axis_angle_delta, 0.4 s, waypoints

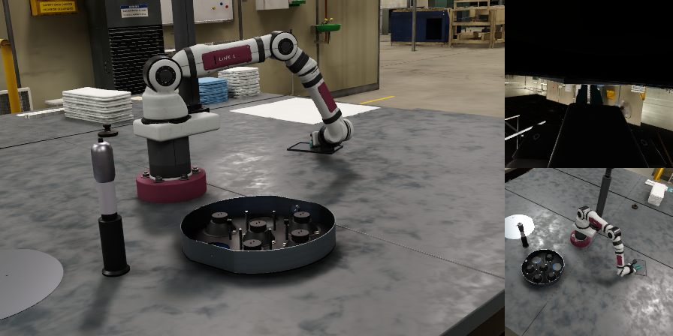R -17 537 15, -80 47 -37, -50 -86 0, 5. Camera 1169 -741 435, -73 63 -27, 66 75 -5

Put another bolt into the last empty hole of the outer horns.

position: 0.9 -0.8 2.7; rotation: -0.69 -0.59 -0.42 2.9; gripper: 0.5
